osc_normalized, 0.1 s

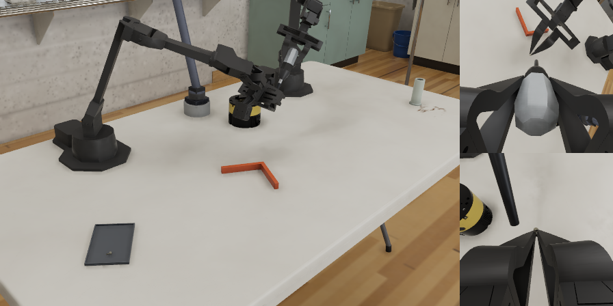R 389 -24 134, -2 65 -76, 100 5 2, 2. L 356 81 257, 4 -59 -81, -79 -52 34, 33. Camera 1310 -1138 703, -63 63 -45, 70 71 2

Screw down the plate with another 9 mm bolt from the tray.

[-0.036, 0.002, 0.012, 0.000, 0.000, 0.000, 1.00, 0.000, 0.000, 0.000, 0.000, 0.000, 0.000, 0.13]
